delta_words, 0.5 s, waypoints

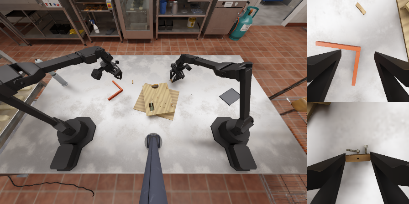R 156 634 578, -24 97 -9, -36 0 93, 33. L -239 509 491, 11 99 13, 77 0 -64, 46. Head 0 60. Camera 1412, 0 87 50, 100 0 0

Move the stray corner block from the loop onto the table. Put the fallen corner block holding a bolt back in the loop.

R left 5 up 20 tipaway 0 close 9 L right 6 up 2 tipaway 2 cw 4 tipleft 1
